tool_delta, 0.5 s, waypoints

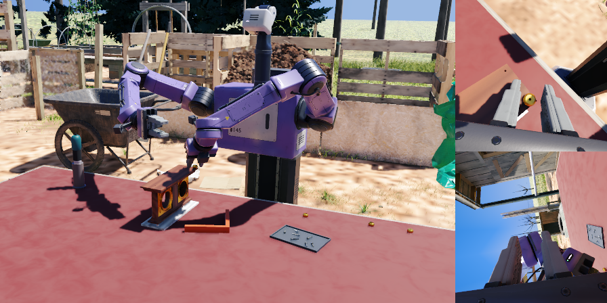R -191 312 1336, 62 0 -78, 0 100 0, 30. L -98 446 1428, -24 71 66, 94 0 34, 30. Base. Camera 593, 1 27 96, 100 -2 0

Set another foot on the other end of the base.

R500500500500500500500 L515502485499500501500 B500500500
